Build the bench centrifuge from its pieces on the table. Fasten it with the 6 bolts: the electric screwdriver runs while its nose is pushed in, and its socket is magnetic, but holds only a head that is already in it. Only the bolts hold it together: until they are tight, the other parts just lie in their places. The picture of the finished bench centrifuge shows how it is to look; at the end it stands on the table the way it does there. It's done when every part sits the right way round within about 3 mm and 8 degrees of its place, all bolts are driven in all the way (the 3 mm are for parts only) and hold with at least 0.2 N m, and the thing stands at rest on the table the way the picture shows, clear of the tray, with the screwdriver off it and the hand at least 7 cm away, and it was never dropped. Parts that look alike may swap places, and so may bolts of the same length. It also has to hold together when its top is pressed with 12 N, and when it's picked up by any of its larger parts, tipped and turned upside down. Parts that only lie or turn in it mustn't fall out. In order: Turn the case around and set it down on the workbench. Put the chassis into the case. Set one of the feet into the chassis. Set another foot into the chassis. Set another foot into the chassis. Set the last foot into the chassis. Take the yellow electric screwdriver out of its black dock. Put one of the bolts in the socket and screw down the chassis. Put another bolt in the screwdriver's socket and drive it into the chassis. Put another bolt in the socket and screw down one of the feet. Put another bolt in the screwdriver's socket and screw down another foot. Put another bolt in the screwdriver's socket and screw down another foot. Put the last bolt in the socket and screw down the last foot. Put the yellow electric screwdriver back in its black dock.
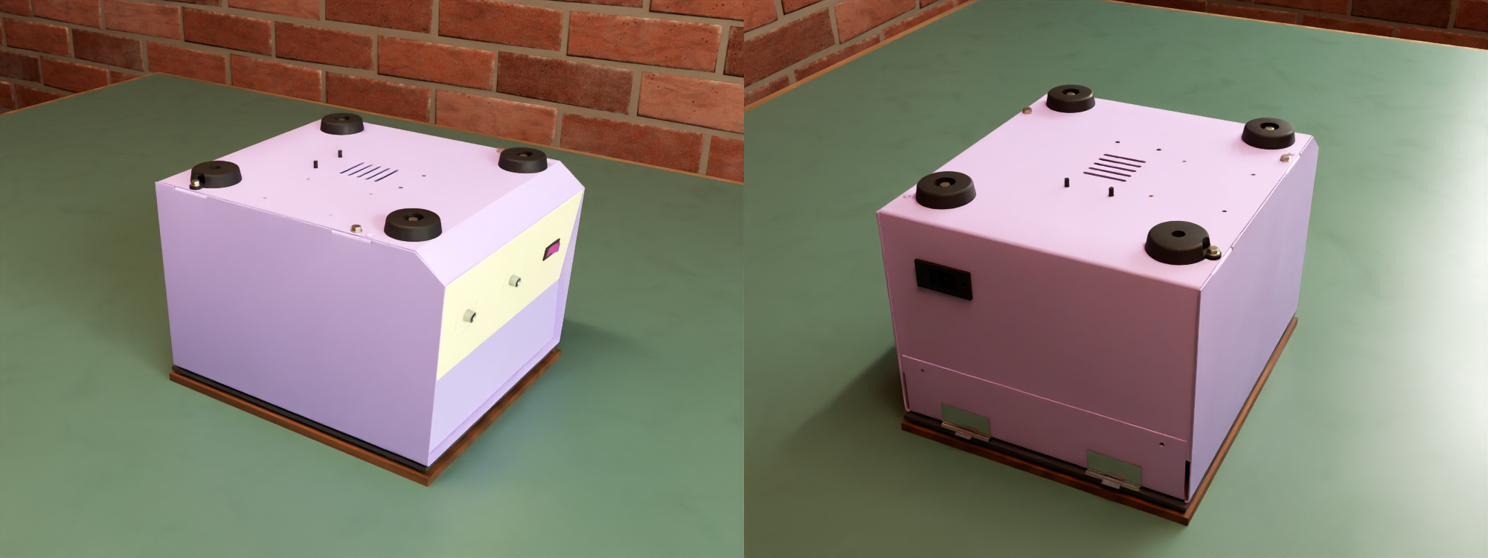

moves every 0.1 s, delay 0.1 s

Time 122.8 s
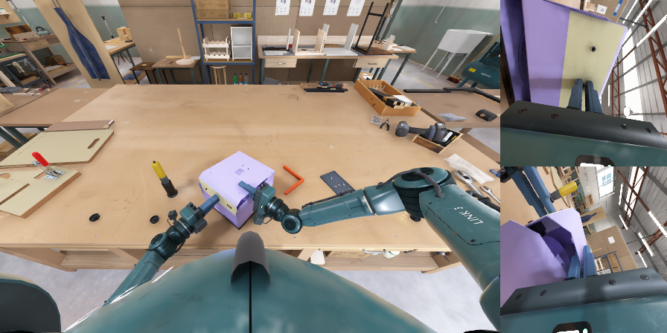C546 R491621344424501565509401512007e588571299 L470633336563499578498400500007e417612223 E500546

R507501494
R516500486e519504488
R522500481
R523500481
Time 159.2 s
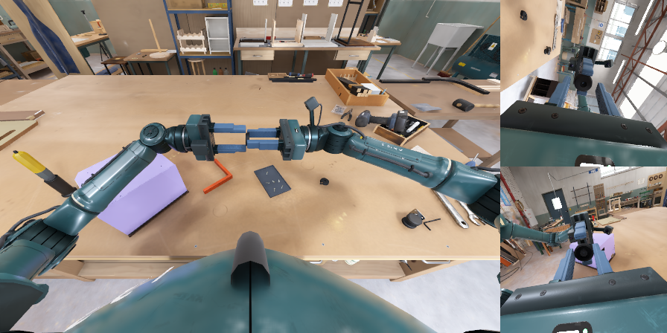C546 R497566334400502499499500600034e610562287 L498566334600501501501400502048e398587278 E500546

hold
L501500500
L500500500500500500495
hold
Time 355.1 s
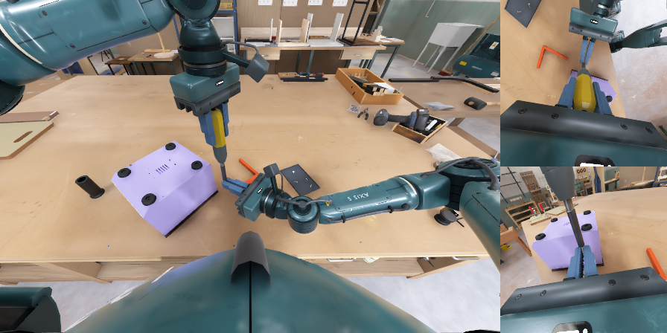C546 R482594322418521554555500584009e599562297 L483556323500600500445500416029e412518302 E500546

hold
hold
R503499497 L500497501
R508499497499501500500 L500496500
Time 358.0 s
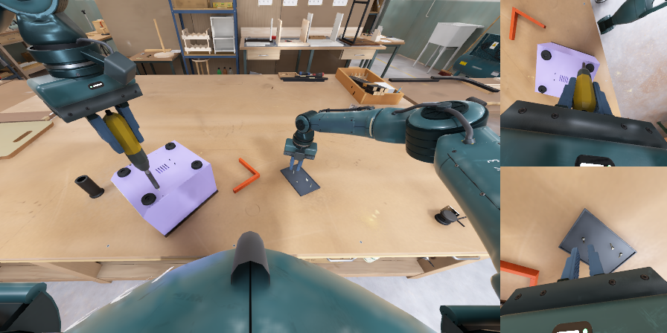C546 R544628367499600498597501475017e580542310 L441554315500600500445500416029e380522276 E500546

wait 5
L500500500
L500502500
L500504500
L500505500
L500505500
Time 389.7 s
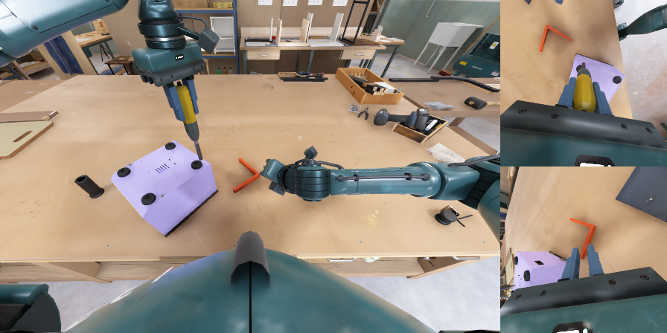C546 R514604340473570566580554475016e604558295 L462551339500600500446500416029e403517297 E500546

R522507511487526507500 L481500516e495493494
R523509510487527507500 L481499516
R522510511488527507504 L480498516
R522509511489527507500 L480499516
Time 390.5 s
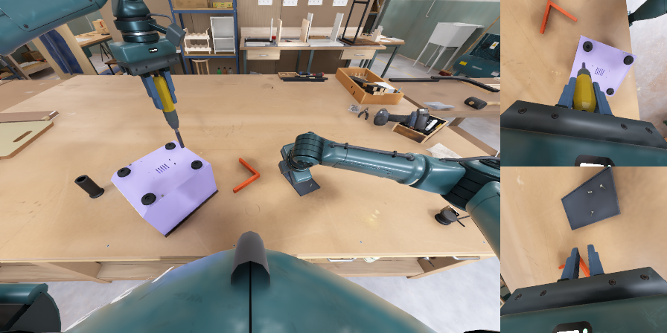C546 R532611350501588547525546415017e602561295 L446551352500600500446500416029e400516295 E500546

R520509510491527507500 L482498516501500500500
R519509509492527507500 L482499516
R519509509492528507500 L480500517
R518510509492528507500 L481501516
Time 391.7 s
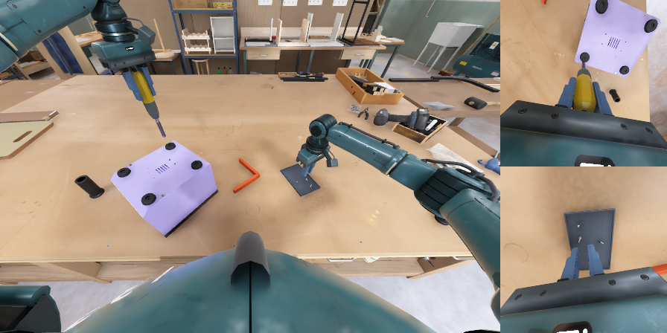C546 R555626363501600505415503448017e596568296 L425554369500600500445500416029e404518299 E500546

R502503501
hold
R500500500501500500500
hold
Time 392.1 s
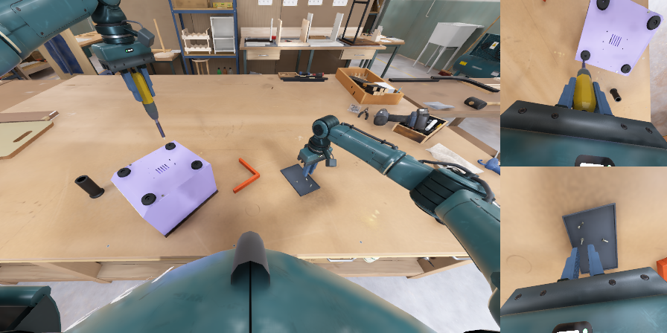C546 R557628364499600502410500457017e595569297 L424555370500600500446500416029e405519299 E500546

hold
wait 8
L500500499
L500502499
L500504500
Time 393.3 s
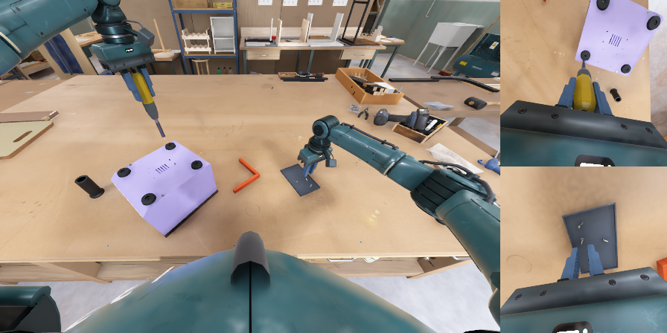C546 R557628364499600503410500457017e595569296 L424555369500600500446500416029e405519299 E500546

L500505500
L500505500
L500504500
L501504500
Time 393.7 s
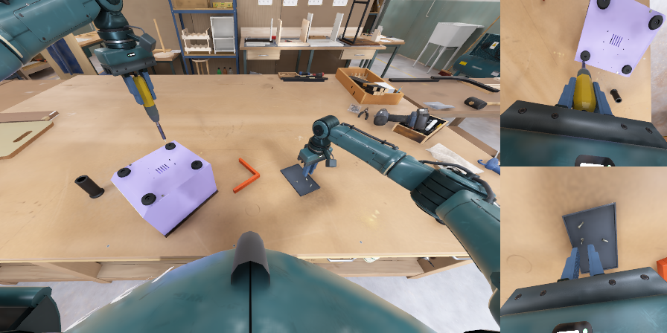C546 R557628364499600503410500457017e595569296 L424557369500600500446500416029e404520299 E500546

L501504499
L500504499
L500503499
L500502500
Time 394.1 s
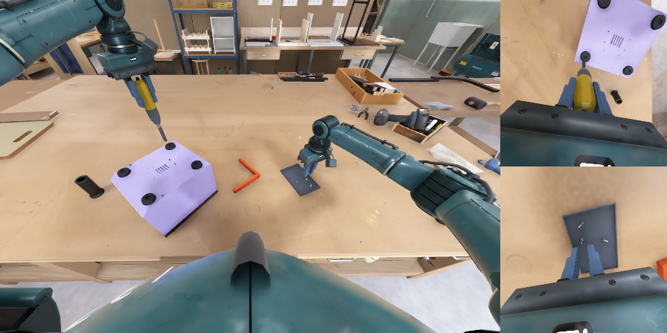C546 R557628364499600503410500457017e595569296 L424559369500600500446500416029e403521299 E500546

L500501500
L500501500
L500501500e500497499
L500502500
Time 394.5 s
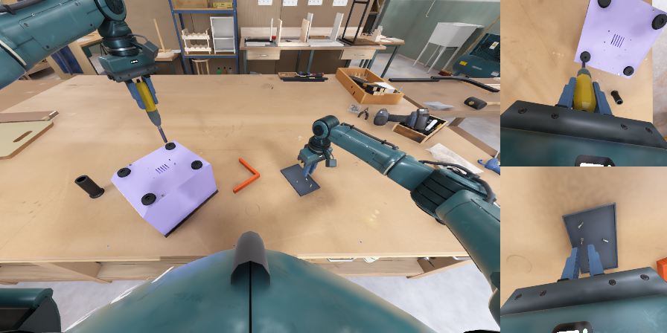C546 R557628364499600503410500457017e595569296 L424561369500600500446500416029e403522298 E500546

L500501500
L501502500
L500502500
L500502500
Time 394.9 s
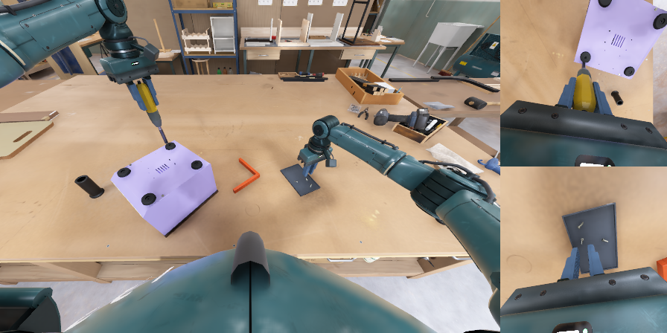C546 R557628364499600503410500457017e595569296 L425562370500600500446500416029e403521298 E500546

L500502500
L500503500
L500499500
hold
hold
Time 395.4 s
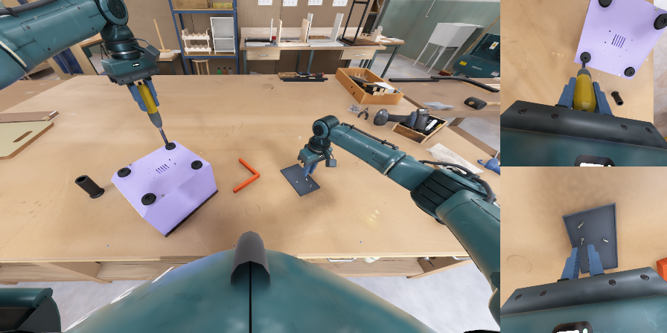C546 R557628364498600503410500457017e595569297 L425562370500600500446500416029e402522298 E500546

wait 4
L500500500
L500502500
L499503500
L499504500
L499505500
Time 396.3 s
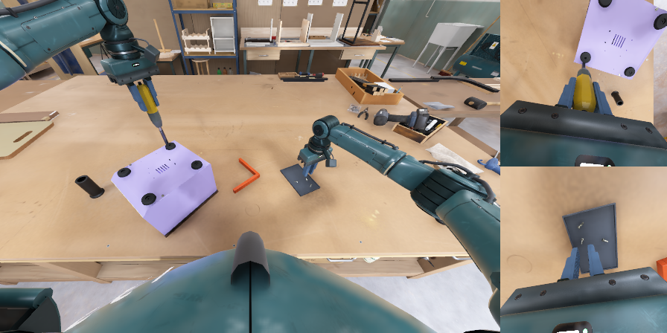C546 R557628364498600503410500457017e595569297 L424562370500600501446501416029e402522299 E500546

L500504500
hold
hold
L500504500
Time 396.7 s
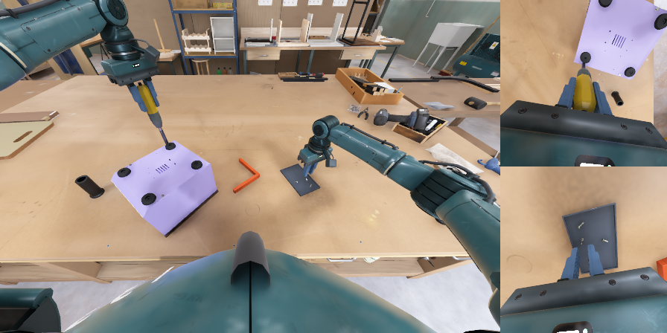C546 R557628364498600503410500457017e595569297 L425562370500600501446501416029e402522298 E500546

L500504501
hold
hold
hold
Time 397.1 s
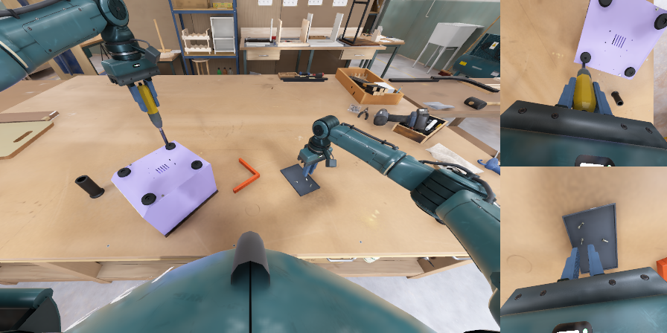C546 R557628364498600503410500457017e595569297 L425563370500600500446500416029e402522299 E500546

hold
hold
hold
hold
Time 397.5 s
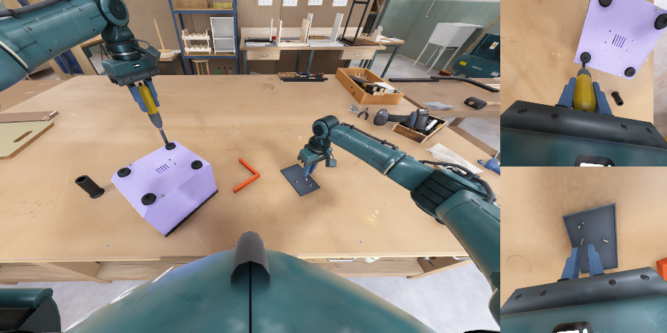C546 R557628364498600503410500457017e595569297 L425563370500600500446500416029e402522299 E500546

hold
L500504500
L499504500
hold
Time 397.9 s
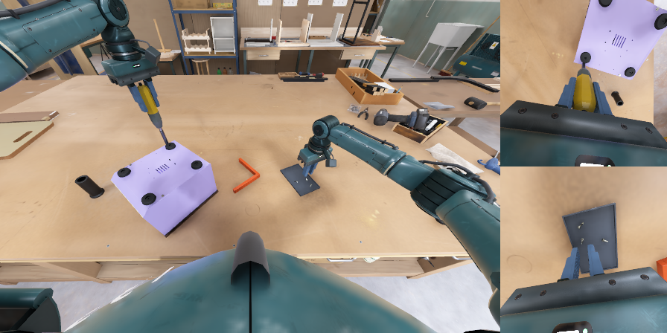C546 R557628364498600503410500457017e595569297 L425563370500600501446500416029e402522299 E500546

hold
L500504500
hold
L499505500
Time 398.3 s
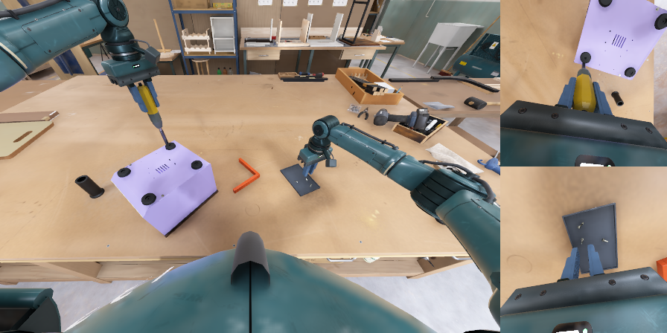C546 R557628364498600503410500457017e595569297 L425563370500600501446501416029e402522298 E500546

hold
hold
hold
hold
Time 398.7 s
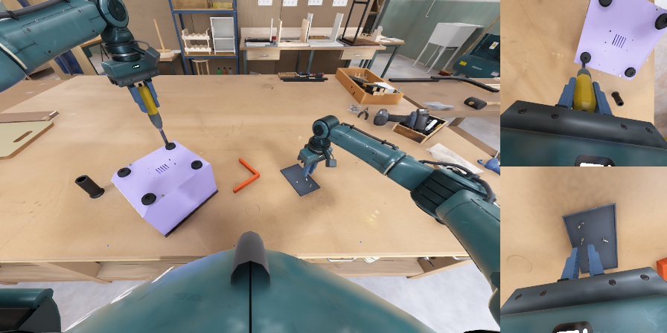C546 R557628364498600503410500457017e595569297 L424563370500600501446501416029e402522298 E500546

hold
hold
hold
hold
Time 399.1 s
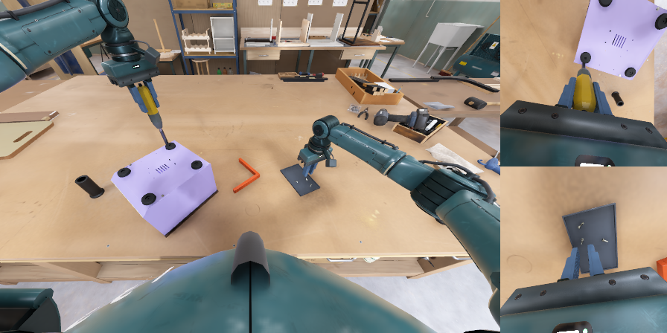C546 R557628364498600503410500457017e595569297 L424563370500600501446501416029e402522298 E500546

L500504500
hold
hold
hold
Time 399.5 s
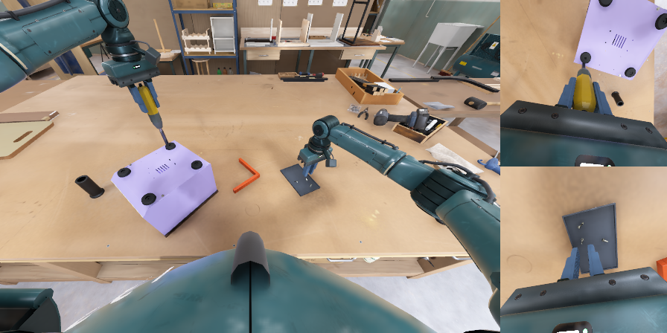C546 R557628364498600503410500457017e595569297 L425563370500600501446501416029e402522298 E500546

hold
hold
hold
hold
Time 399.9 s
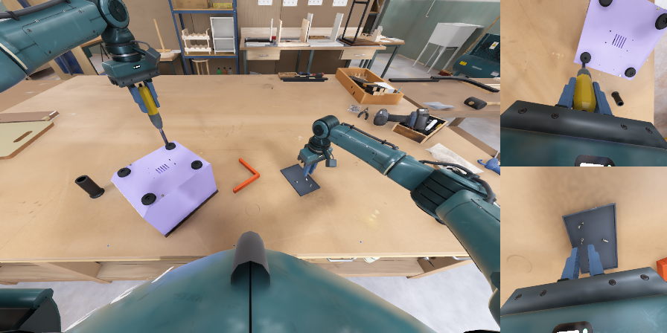C546 R557628364498600503410500457017e595569297 L425563370500600501446501416029e402522298 E500546

L500504500
hold
hold
hold
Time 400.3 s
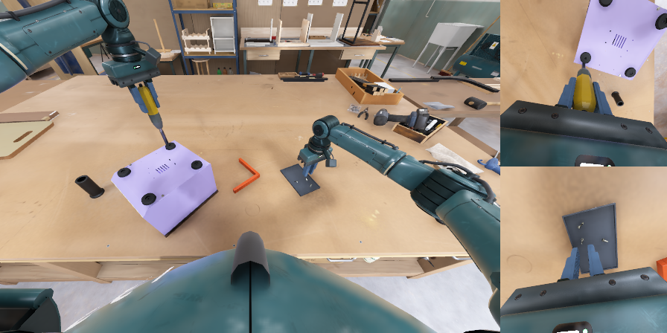C546 R557628364498600503410500457017e595569297 L425563370500600501446501416029e402522298 E500546

L499504500
hold
hold
hold
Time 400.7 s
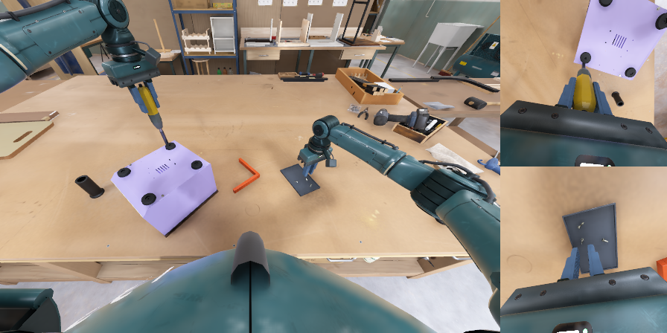C546 R557628364498600503410500457017e595569297 L425563370500600501446501416029e402523298 E500546

hold
L500504500
hold
hold
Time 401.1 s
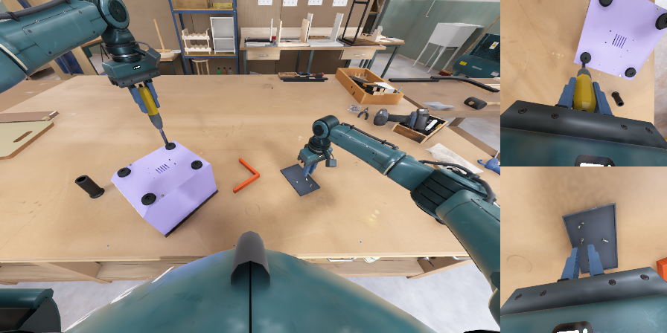C546 R557628364498600503410500457017e595569297 L425563370500600501446501416029e402523298 E500546

hold
hold
hold
hold
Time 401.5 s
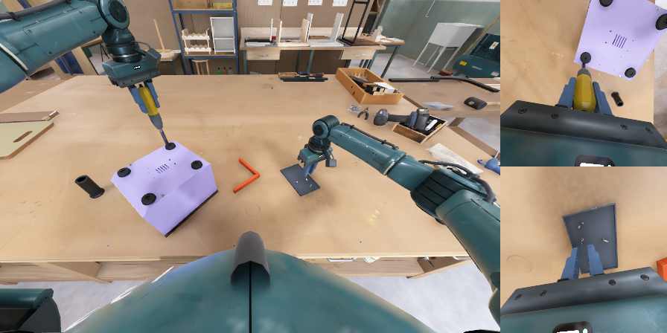C546 R557628364498600503410500457017e595569297 L425563370500600501446501416029e402523298 E500546

hold
hold
hold
hold
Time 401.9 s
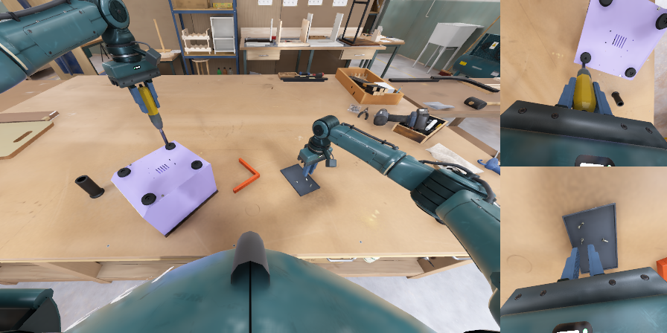C546 R557628364498600503410500457017e595569297 L425563370500600501446501416029e402523298 E500546

hold
hold
hold
hold
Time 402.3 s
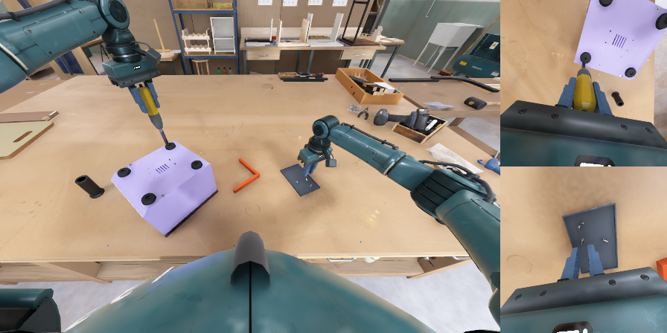C546 R557628364498600503410500457017e595569297 L425563370500600501446501416029e402523298 E500546

hold
hold
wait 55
R500502500500501500503
R500507501500502500500
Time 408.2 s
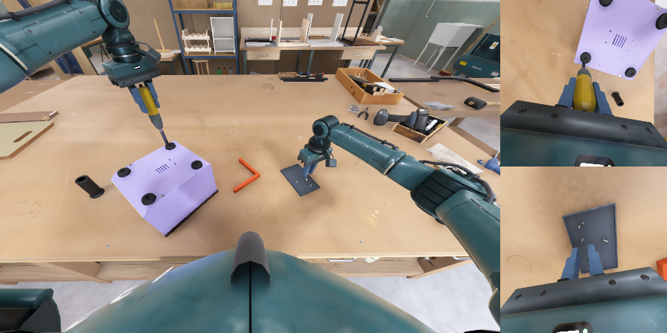C546 R557628364498600503410500457017e595569297 L425563370500600501446501416029e402523298 E500546

R501511501500504500496
R500514502500505500500
R500514502500504500500
R499512501
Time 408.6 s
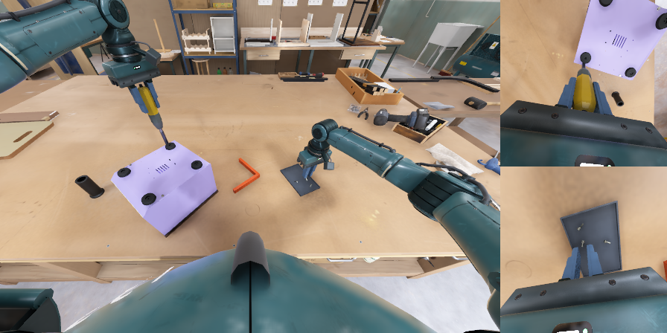C546 R557632364499600503408500461014e594571296 L425563370500600501446501416029e402523298 E500546

R500508500500501500500
R500505500
R500503500
R500502500
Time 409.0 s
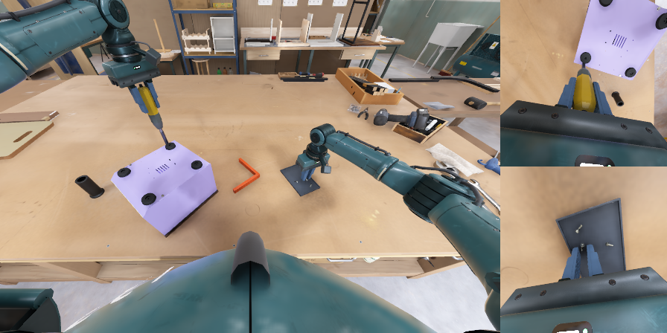C546 R557636364499600503407500463014e593572296 L425563370500600501446501416029e402523298 E500546

R500501500500500500486
hold
hold
hold
